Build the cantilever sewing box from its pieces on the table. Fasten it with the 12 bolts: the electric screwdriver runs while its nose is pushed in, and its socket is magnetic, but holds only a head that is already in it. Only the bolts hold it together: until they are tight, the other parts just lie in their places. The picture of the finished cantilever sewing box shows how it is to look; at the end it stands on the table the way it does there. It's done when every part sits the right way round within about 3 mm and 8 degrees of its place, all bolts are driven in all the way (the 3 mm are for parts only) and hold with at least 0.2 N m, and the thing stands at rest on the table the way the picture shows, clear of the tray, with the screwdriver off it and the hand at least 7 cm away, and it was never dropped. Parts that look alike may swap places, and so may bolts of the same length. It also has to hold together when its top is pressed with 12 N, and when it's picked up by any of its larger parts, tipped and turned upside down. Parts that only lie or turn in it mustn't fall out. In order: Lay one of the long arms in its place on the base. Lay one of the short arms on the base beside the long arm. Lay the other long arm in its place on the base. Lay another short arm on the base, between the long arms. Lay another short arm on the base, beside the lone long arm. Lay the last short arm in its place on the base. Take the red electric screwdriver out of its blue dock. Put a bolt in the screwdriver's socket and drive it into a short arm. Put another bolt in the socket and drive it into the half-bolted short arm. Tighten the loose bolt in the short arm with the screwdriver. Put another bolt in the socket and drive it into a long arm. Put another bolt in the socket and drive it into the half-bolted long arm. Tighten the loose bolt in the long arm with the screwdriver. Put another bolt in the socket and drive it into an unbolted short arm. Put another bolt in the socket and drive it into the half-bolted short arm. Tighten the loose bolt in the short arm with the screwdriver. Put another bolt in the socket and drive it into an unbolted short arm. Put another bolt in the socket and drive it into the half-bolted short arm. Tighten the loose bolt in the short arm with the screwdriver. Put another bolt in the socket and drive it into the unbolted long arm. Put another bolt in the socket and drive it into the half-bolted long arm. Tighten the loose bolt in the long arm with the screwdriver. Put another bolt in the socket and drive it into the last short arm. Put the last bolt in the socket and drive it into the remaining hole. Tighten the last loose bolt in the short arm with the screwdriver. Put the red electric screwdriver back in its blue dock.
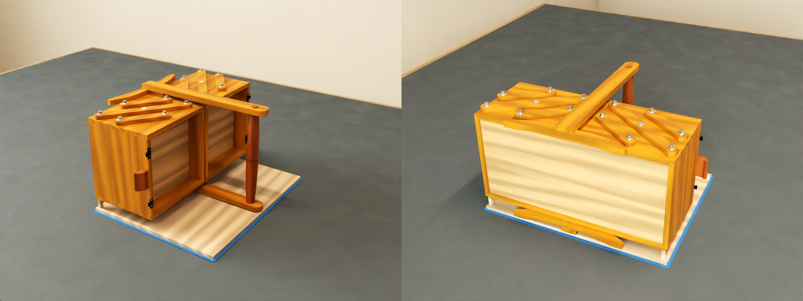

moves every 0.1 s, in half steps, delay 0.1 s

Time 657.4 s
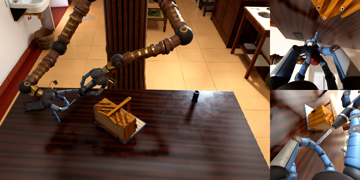C542 R396766506584554494506481402000t500493663i638500664m500507663r364500666e366719611 L426736514428568486563556446028t500523677i522500677m501476678r476499678e574660553

Lt503473483
Lt503473483
Lt503473483
Lt503473483
Lt503473483
Lt503473483
Lt503473483
Lt503473483
Lt503473483
Lt503473483
Lt503473483
L503498503503498503500t503473483e494498497
L501498501510490504500t503473483
L500498503520482505500t503473483
L500498506524476506500t503473483
Rt500504497i499500501m501494495r495500496 L502498504524474506500t503473483
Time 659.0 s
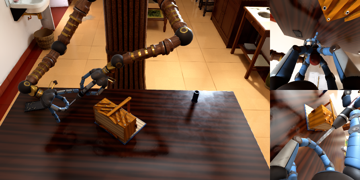C542 R396766506584554494506481402000t500493663i638500664m500507663r364500666e365719611 L426736514427567486566563459028t500523677i523500677m501476678r476499678e574662553

Ri498500501m501493495r496500496 L503500506526476507500t503473483
Rt500505496i498500502m501492494r496500497 L502500504524476509500t503473483
Rt500504497i498500501m501493495r497500498 L502498504526476507500t503473483
Rt500503498i499500500m502495496r496500497 L502498504524478506500t503473483r538500473
Ri501500499 L500498503517484505500t503473483
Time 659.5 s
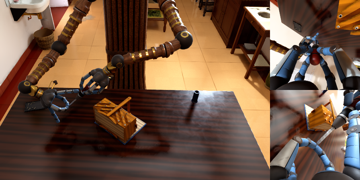C542 R396766506584554494506481402000t500493663i636500666m499507663r361500664e366719611 L426736514427566485568573493028t500523677i523500677m501476678r476499678e575669556

R503498503t500502498i502500499m501496497r499500499 L502498504509490502500t503473483m499543468
Rt500501499i500500501m500499499r501500501 L502498504503496503500t503473483
Rt500499500m500501500 Lt503473483
Rt500498500m500502500 Lt503473483
Rt500497500i499500500m500502500 Lt503473483
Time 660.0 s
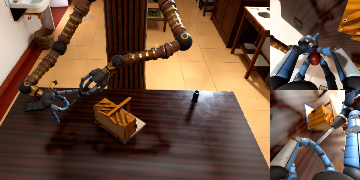C542 R396766506584554494506481402000t500492663i637500666m500508663r361500664e366719611 L426737514427566484567575502028t500523677i522500677m500476678r476500678e576672557

Rt500497500i501500499m500503500 Lt503473483
Rt500494500i505500496m500506500r498500498 Lt503473483
Ri510500492m500505500r496500496 Lt503473483
Ri508500493r495500495 Lt503473483
Ri508500493r492500493 Lt503473483
